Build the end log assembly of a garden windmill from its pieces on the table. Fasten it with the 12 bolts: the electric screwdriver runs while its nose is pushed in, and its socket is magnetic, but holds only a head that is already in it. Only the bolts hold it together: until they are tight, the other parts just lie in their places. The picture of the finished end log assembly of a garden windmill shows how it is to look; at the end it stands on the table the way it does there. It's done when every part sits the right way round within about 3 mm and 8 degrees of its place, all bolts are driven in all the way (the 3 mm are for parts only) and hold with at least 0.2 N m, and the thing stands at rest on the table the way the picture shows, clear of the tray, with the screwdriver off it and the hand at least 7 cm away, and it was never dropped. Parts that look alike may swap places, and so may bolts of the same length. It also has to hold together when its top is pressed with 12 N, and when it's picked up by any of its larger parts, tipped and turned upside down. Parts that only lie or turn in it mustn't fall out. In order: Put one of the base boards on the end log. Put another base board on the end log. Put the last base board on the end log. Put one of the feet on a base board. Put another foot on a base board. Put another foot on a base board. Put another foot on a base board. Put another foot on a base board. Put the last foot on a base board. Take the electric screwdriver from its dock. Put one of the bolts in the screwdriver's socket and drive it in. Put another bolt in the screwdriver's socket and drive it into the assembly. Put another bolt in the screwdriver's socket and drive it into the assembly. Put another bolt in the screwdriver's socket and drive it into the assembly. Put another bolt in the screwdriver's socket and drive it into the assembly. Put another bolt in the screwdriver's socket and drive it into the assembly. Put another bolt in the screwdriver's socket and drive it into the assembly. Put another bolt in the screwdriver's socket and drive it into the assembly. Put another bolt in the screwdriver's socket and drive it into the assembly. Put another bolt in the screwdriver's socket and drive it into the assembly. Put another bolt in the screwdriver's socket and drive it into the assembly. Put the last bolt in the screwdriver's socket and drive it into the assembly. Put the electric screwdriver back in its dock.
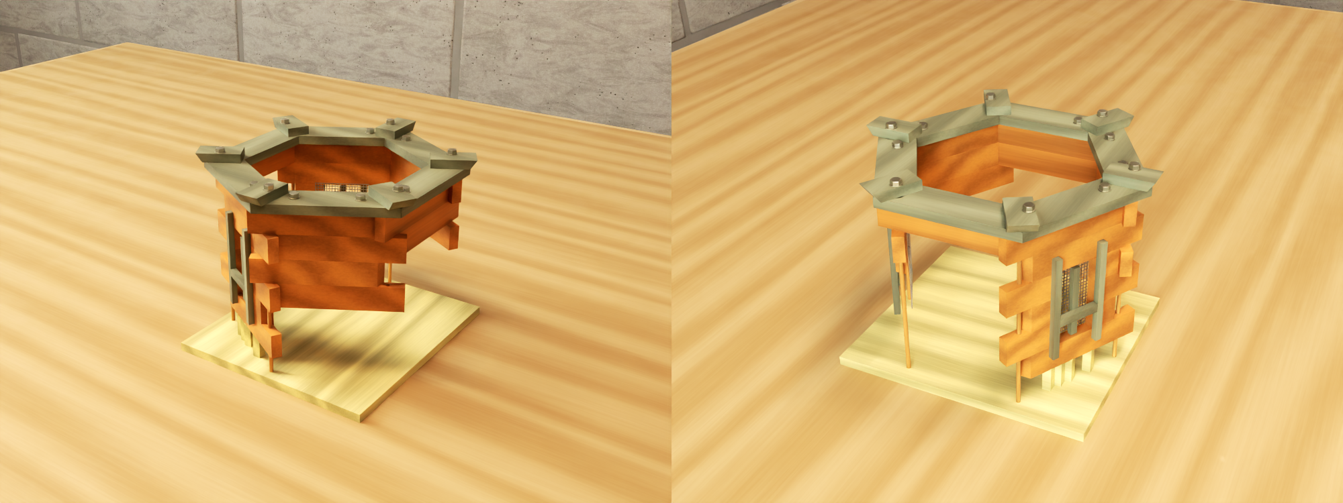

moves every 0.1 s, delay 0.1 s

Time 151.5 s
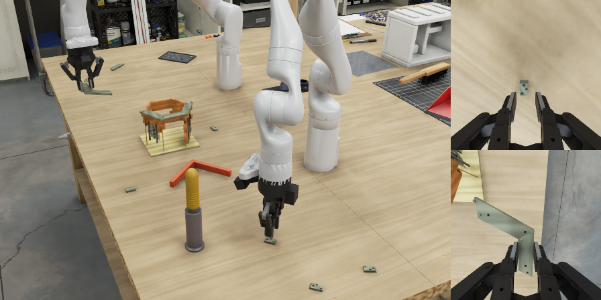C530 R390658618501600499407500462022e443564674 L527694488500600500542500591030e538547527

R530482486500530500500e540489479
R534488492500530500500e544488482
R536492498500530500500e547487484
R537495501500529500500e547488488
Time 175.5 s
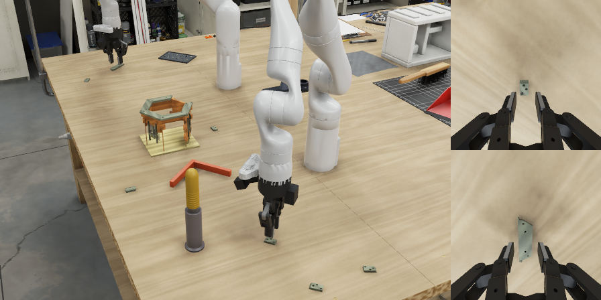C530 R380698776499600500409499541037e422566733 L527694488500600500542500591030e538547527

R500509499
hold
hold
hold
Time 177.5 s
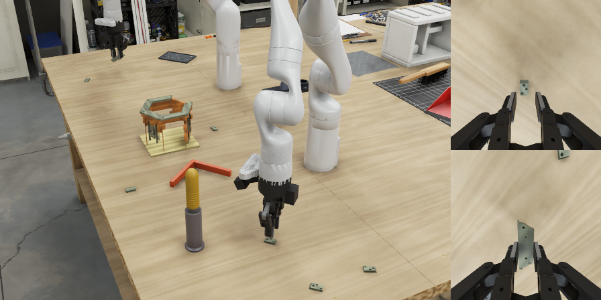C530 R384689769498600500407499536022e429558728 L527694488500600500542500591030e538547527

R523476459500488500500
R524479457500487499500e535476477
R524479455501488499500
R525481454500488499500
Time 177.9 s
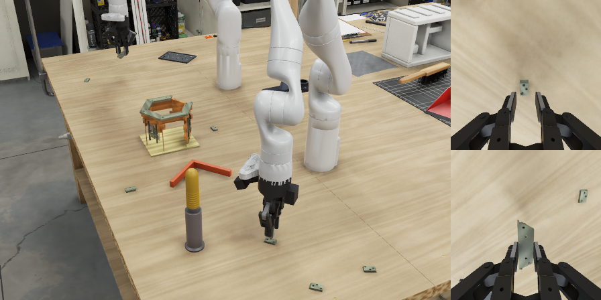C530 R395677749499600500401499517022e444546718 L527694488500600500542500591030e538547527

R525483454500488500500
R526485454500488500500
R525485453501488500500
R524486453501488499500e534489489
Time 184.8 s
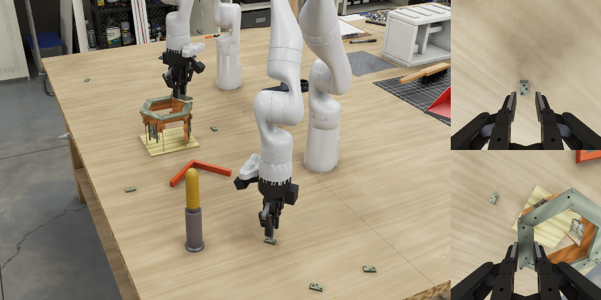C530 R462667624498600501440500420022e490540680 L527694488500600500542500591030e538547527

R501506504499500499500
R500505502
hold
R500501500
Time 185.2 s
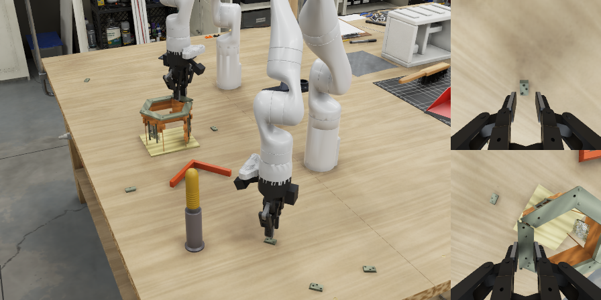C530 R463670625499600500440500420022e490540680 L527694488500600500542500591030e538547527

hold
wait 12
R500500499
R499501498501499500500
R498502498501499499500
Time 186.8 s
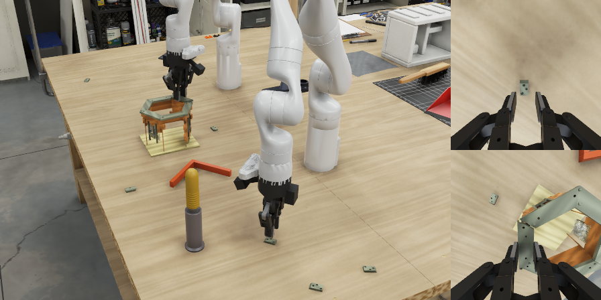C530 R462670625499600500440500420022e490540680 L527694488500600500542500591030e538547527

hold
R500500500
hold
hold
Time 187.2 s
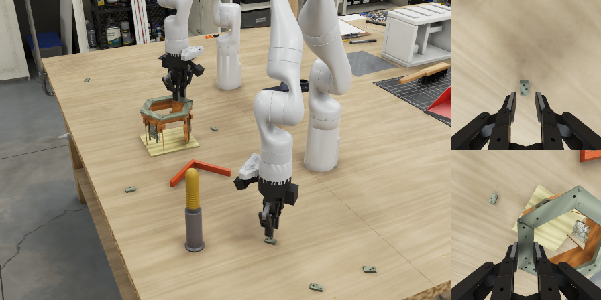C530 R462670624500600501441501419022e489541679 L527694488500600500542500591030e538547527

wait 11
R500502500
R501503500
R501503500
R500502500
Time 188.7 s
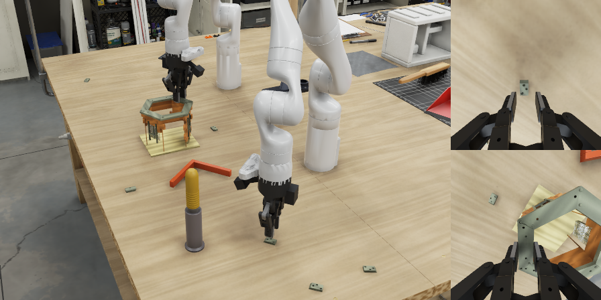C530 R462671624500600501441501419022e489541678 L527694488500600500542500591030e538547527

hold
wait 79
R500501500500500500514
R500501500500500500511
hold
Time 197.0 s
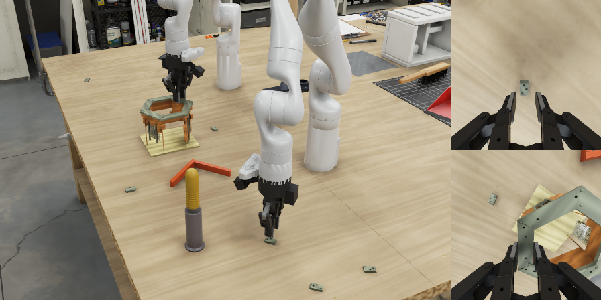C530 R462671624499600501441501419022e489541678 L527694488500600500542500591030e538547527

hold
hold
R500495500 L499503500
R500490500 L498507499
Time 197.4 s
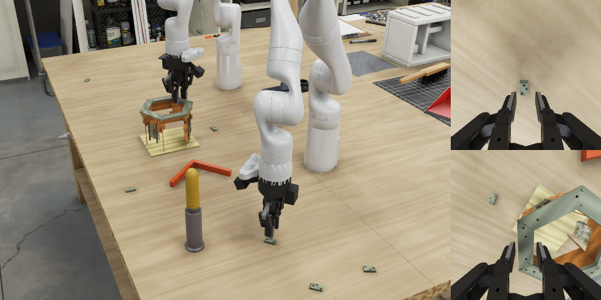C530 R462672624500600501441501419033e489541678 L527694488500600500542500591030e538547527

R499482499498500499500 L498511499
R498477500496501498510 L499513498
R495472499491503496500 L500513499
R493472499487505493500 L500509500
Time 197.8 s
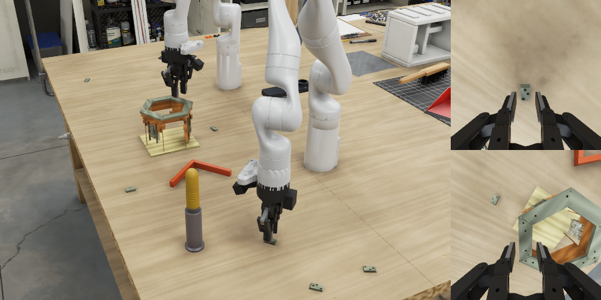C530 R462666624500600499441500419033e489539683 L527698488501600500542500591030e536549524

R492475499484506491500 L500505501
R492478499482507490500
R490480500481507489500 L500500500500500500470
R488480500481506488500 L500500500
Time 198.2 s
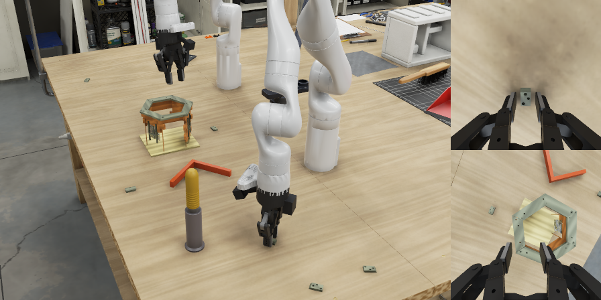C530 R459654624511597476434489426043e486534698 L527701488501600500542500591030e536551522

R487481499482506488500e484498525
R486481498482506488500
R485482498482506487500e475502520
R484482499481506486500
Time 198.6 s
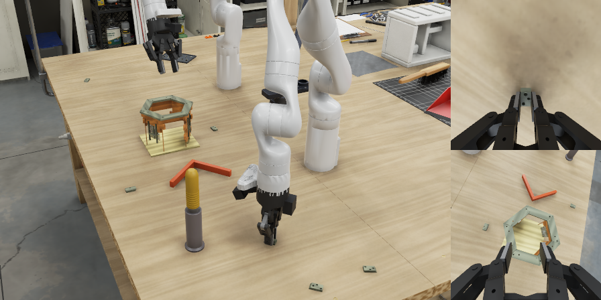C530 R455647624521586454426483435043e481532709 L527701488501600500542500591015e535551522

R482481500480506485500
R480479499480505484500
R479480499479505483500
R480479498479504482500 L500497500
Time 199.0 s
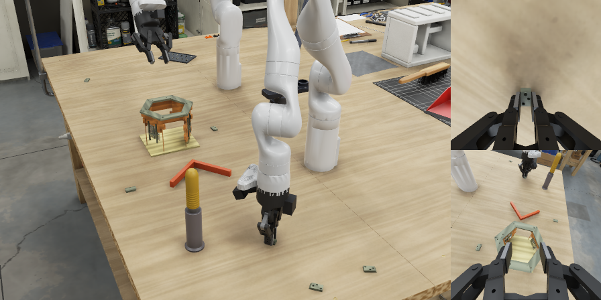C530 R447638624532563429417483447043e469535714 L527701488501600500542500591015e535551522

R480480498479504481500 L500491499
R480480498479503482500 L498481501501499501500
R479481498479502482500 L494470505502499501500e506485522
R479480496481501483500 L488463512505497502500
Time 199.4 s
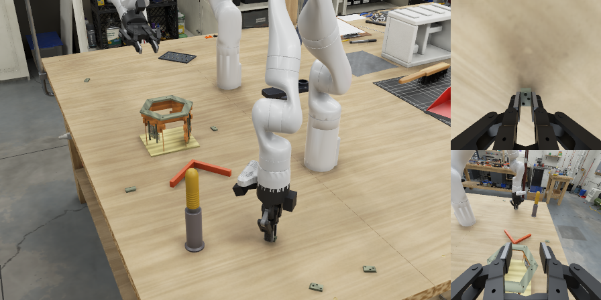C530 R440630623539535415411489455043e450543717 L527699488500600500542500591015e537549524

R477482494484501485500 L482461521509495503500
R482484490488501490500 L478462529513493504500
R490490484493500494500 L473462533515492506500
R499493481 L469463534517492506500
